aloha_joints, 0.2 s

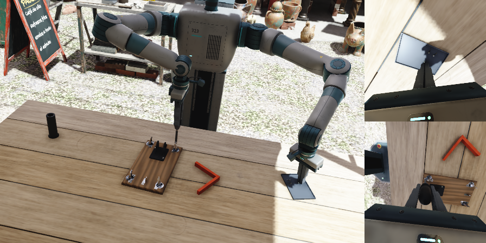R joints 103 22 -110 115 -85 71 4, 505 -46 162, 0 1 -100, 100 -6 0, 33. L joints 89 56 -117 82 90 -76 166, 580 515 17, -17 15 -97, -66 -75 0, 2. Torso joints 685. Base. Camera 1760 149 982, -83 -12 -54, -19 98 8
[1.560, 0.973, -2.035, 1.434, 1.573, -1.318, 2.893, 0.01, 1.804, 0.381, -1.912, 2.014, -1.483, 1.244, 0.075, 0.26, 0.685, 0.000, 0.000, 0.000]

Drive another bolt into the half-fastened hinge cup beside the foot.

[1.559, 0.972, -2.035, 1.432, 1.574, -1.318, 2.892, 0.00, 1.805, 0.384, -1.909, 2.014, -1.480, 1.242, 0.072, 0.18, 0.685, 0.000, 0.000, 0.000]
